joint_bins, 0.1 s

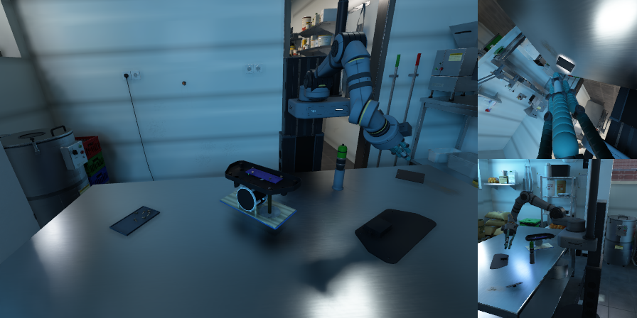R joints 12 -10 59 90 30 81 -80, 545 177 193, -28 75 -60, 16 -58 -80, 18. Torso joints 817. Base. Camera 1288 -438 512, -93 2 -37, 5 100 -5

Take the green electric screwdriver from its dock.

125 126 105 146 113 110 149 35 128 128 128 128
